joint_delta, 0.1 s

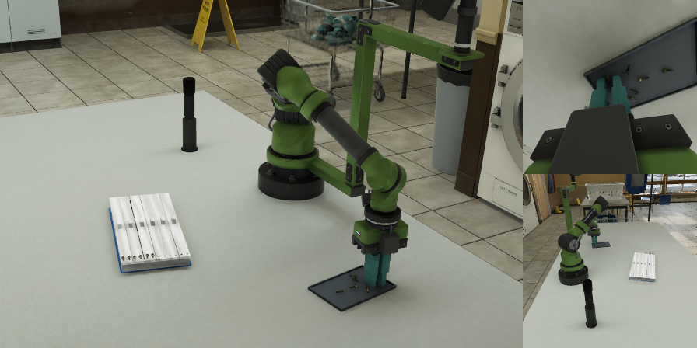R joints -45 57 51 88 -68 71 9, 102 474 775, 0 0 -100, 99 -16 0, 11. Camera 950 1445 1538, -47 -79 -40, -87 50 3

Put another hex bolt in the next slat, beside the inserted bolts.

R500500500500500501499489
